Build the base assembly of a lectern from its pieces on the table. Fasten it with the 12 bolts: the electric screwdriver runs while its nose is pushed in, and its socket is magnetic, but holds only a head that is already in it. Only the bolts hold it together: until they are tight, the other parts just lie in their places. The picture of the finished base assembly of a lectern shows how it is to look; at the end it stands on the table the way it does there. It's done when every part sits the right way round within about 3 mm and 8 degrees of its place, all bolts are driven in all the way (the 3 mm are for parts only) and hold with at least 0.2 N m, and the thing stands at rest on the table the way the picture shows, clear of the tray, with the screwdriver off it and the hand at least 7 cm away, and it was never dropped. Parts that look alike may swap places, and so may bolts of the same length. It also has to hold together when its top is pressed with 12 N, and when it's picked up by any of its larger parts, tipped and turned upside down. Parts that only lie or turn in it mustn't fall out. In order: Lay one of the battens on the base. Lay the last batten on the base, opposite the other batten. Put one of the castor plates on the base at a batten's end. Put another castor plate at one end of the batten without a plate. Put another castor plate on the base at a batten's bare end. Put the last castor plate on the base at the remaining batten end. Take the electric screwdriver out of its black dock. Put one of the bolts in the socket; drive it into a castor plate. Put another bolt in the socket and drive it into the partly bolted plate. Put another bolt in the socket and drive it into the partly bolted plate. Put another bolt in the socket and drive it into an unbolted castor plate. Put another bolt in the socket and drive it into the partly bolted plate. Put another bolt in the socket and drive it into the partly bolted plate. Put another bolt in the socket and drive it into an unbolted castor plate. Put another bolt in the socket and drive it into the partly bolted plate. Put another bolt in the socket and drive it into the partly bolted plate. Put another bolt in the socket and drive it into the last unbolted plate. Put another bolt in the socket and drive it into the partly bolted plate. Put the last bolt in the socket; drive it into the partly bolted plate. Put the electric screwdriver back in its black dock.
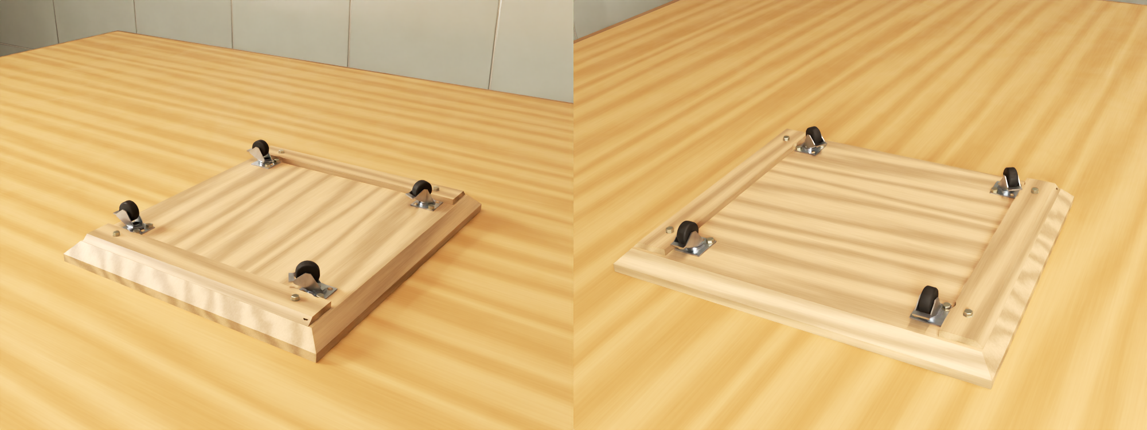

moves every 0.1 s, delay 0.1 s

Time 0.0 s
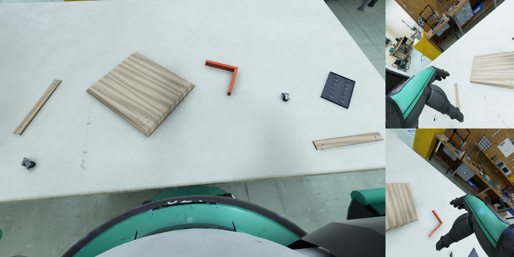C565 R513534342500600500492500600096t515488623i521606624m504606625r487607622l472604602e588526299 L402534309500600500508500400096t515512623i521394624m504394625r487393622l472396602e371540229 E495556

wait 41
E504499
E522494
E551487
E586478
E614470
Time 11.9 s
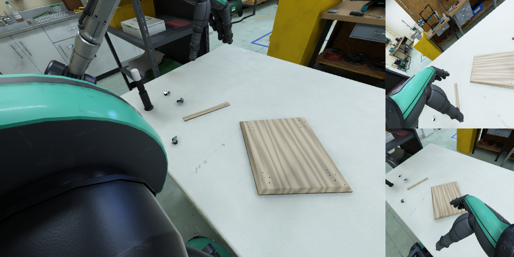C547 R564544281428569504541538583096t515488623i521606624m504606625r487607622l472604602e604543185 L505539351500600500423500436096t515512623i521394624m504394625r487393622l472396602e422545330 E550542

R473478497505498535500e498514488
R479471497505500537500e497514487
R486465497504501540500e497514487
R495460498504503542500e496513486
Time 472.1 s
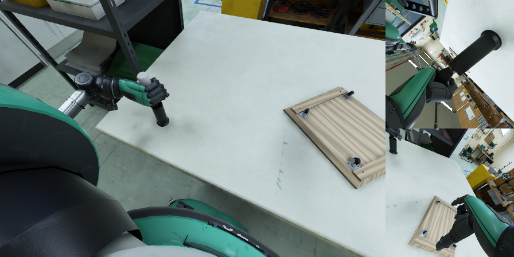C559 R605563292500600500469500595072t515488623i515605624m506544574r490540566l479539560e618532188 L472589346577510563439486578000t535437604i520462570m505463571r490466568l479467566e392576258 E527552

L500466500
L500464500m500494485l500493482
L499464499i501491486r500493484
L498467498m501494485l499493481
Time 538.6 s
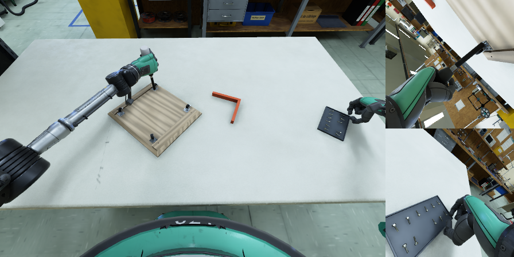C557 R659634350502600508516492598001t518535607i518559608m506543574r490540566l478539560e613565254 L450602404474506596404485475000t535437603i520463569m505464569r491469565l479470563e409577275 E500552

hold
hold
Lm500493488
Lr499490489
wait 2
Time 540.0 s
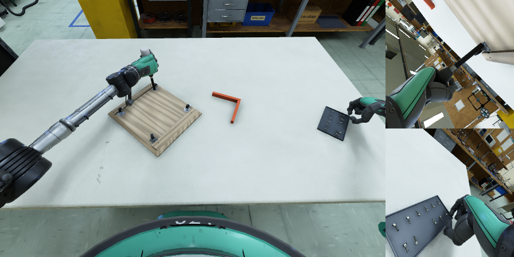C557 R659634350502600508516492598001t518535607i518559608m506543574r490540566l478539560e613565254 L450603405474507596404485475000t535437603i519463569m505464569r491469565l479470563e410577276 E500552

hold
L500503499l500491486
hold
L500504499
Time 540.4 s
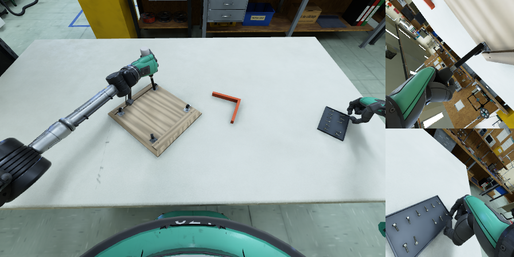C557 R659634350502600508516492598001t518535607i518559608m506543574r490540566l478539560e613565254 L450603405474507596404485475000t535437603i520463569m505464569r491469565l479470563e409577276 E500552

Li502492486
L500505499l499491487
hold
hold
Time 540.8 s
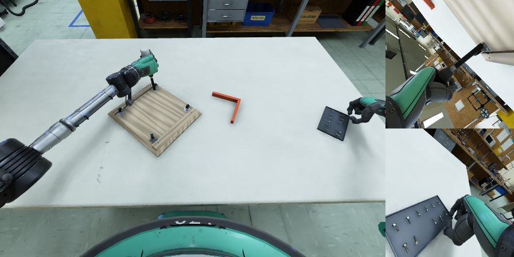C557 R659634350502600508516492598001t518535607i518559608m506543574r490540566l478539560e613565254 L449603405474507596404486475000t535437603i520463569m505464569r491469565l478470563e410578276 E500552

hold
hold
L500505499
R499501500499500500500
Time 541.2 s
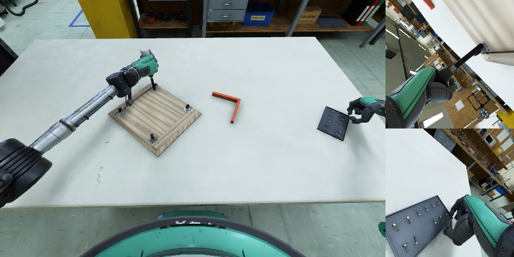C557 R659634350502600508516492598001t518535607i518559608m506543574r490540566l478539560e613565254 L449604405474507596404486475000t535437603i520463569m505464569r491469565l478470563e410578276 E500552

R498504501
R496507501498501501500
R495508502497501501500
R495508502497501500500 L500505499r499490490
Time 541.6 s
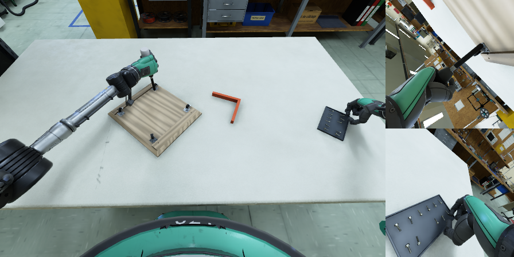C557 R657636350501600505517495598001t518535607i518559608m506543574r490540566l478539560e612565256 L449604405474507596404486475000t535437603i520463569m505464569r491469565l478470563e410578276 E500552

R497508501
R499506501 Li501492486l500491486
R500505501
L501505499
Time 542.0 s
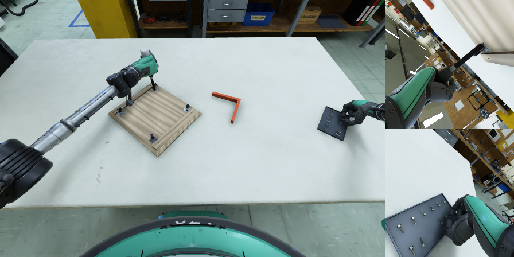C557 R657639350501600503518496598001t518535607i518559608m506543574r490540566l478539560e610566258 L449604405474507596404486475000t535437603i520463569m505464569r491469565l478470562e410578276 E500552

hold
hold
L500504499
hold
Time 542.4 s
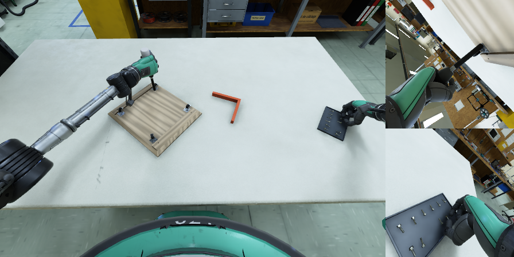C557 R657640350501600504518496598001t518535607i518559608m506543574r490540566l478539560e610566258 L450604405474507596404486475000t535437603i520463569m505464569r491469565l478470562e410578276 E500552

L500505499
hold
R500501500
R500503500
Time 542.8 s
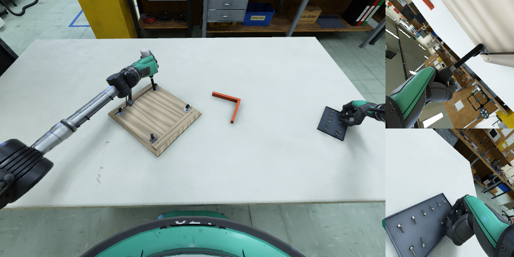C557 R657640350501600503518496598001t518535607i518559608m506543574r490540566l478539560e610566258 L449604405474507596404486475000t535437603i520463569m505464569r491469565l478470562e410578276 E500552

R499503501
R500503501
R500502500 L501505499
R500503500
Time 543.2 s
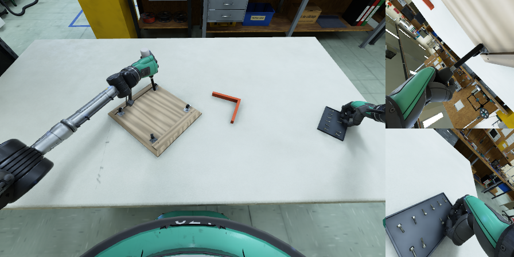C557 R657641350501600504518496598001t518535606i518559608m506543574r490540566l478539560e610567259 L450604405474507596404486475000t535437603i520463569m505464569r491469565l478470562e411578276 E500552

R500503500
R500503500
Rt500502499i500497499m500500499r500500499l501500499 L501505499
Rt500505498i500495498m500500497r500500497l501500497
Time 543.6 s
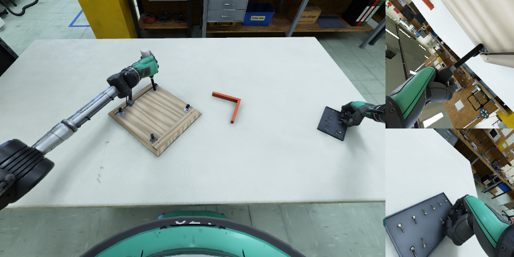C557 R657641350501600504518496598001t518535606i518559608m506543574r490540566l479539560e610567259 L450605405474507596404486475000t535437603i520463569m505464569r491469565l478470562e411578276 E500552

Rt501506497i501494497
Rm500500497r500500497l500500497 L501505499
Rt500503499m500500497r500500497l500500498
R500500500t500501500i500499500m500500497r500500497l500500498
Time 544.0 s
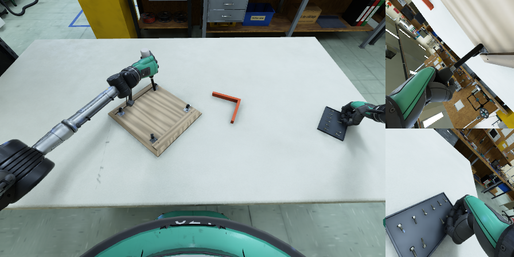C557 R657641350501600504518496598000t518540603i519554605m506543570r490540562l479539556e610567259 L449605405473507596404486474000t535437603i520463569m506464569r491468565l478470562e411578276 E500552

Rt500499501i500500501m500500497r500500497l500501498 Ll500490487
Rt500500501m500500497r500501498l500501498 Lr499491489
R500501501i500499501m500501498
Rt500502500m500501500r499502500 Lr499491488
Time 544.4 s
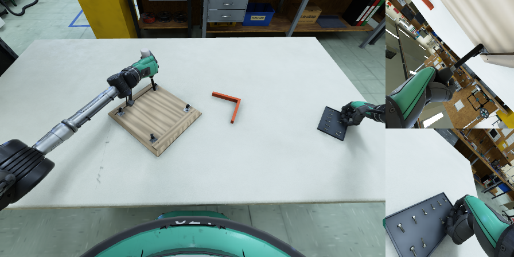C557 R657641350501600504518496598000t518540605i519554606m507544566r490540559l479540554e610567259 L450605405474507596404486475000t535437603i520463569m505464569r491468565l479470562e411578276 E500552

hold
Ri500499500 L501505499
hold
R500502500i500498500 Li501491487
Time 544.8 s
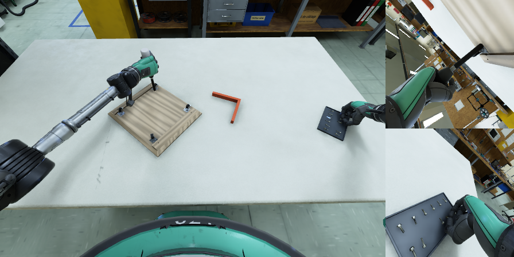C557 R657641350501600504518496598000t518540605i519554606m507544567r490542560l479541554e610567259 L450605405474507596404486475000t535437603i520463569m505464569r491469564l479470562e411578276 E500552

hold
R500503500t500503499l500500501 L500505499
Lr499490490
hold
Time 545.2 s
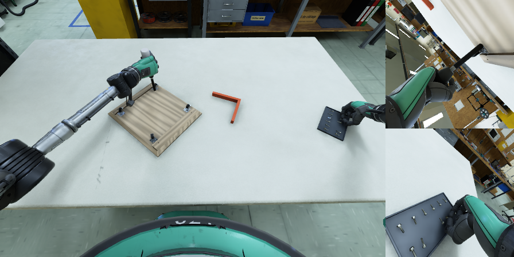C557 R657641351501600504518496598000t518540605i519553606m507544567r490542560l478541554e610567259 L450605405474507596404486475000t535437603i520463569m505464569r491469564l479470562e411578276 E500552

L501505499
hold
hold
hold
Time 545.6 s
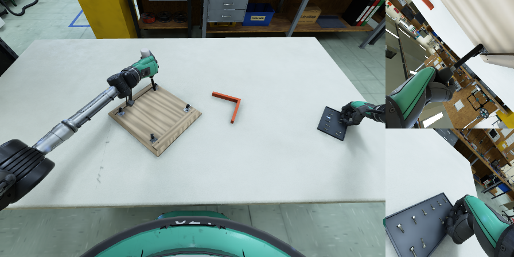C557 R657641351501600504518496598000t518540606i519553606m507544567r490542560l478541554e610567259 L450605405474507596404486475000t535437603i520463569m505464569r491469564l479470562e411578276 E500552

R500501500 L501500499
R499498500 L501492499m500493489l500490487
R499495501 L501489498
R500492500t501504498
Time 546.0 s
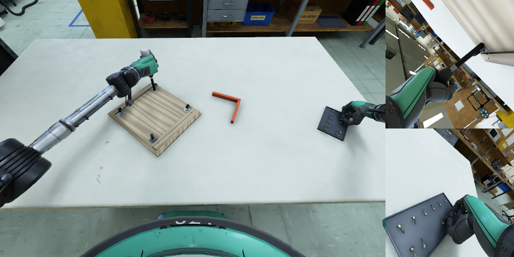C557 R656640350501600503518497598000t518541605i519553607m507544567r490542560l478541554e610566257 L450603404474507596404485475000t535437603i520463569m505464569r491469564l479470563e409577275 E500552

R500492499t500503499i500497499l501500499 L501493499
Rt500503499m500500499r500500499
R500501500t500504498i501496498m500500498r500500498l500501498 L500499499
Rt501505498i501495498m500500498r500501497
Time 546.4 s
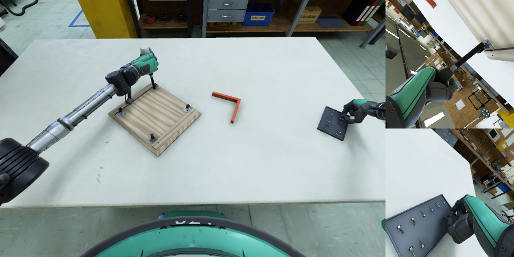C557 R656638350501600503518496598000t518541605i519553607m507544566r490542559l478541553e611566257 L450601404474506596404485475000t535437603i520463569m505464569r491469565l479470563e408577276 E500552

R500500500m500501498l500501498 Lm500493488
Rm500501498r500501498
Ri501495497
Rt501506497 Li502492486
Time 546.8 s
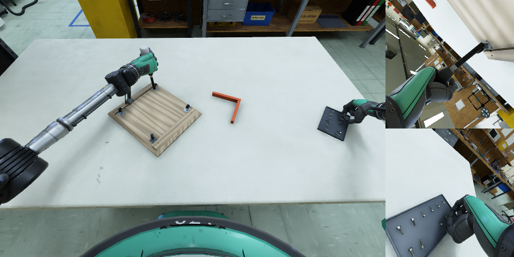C557 R656638350501600503518496598000t518541606i519553607m507545563r490543556l478542551e611566257 L450601404474506596404485475000t535437603i520463569m505464569r491469565l479470563e408577276 E500552

hold
L500497500
L500494499i501492486r498490490
L500490499l499491487
L499488499
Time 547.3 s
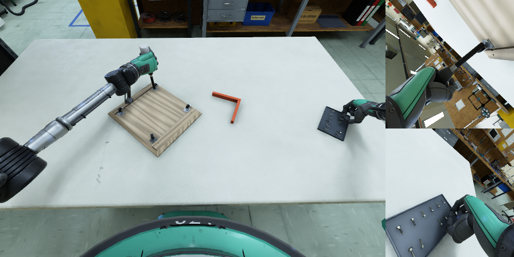C557 R656639350501600503518496598000t518542606i519553608m507545563r490543556l478542551e611566257 L450600404474506596404486475000t535437603i520463569m505464569r491469565l479470563e407575276 E500552

L499487499
L500487499
L500491498
L500492499r499490490
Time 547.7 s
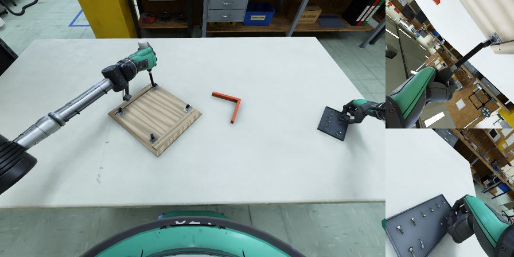C557 R656638350501600503518496598000t518542606i519553608m507545563r490543556l478542551e611566257 L450595404474506596404485475000t535437603i520463569m505464569r490469565l478470563e404572276 E500552

L499496499
hold
hold
hold
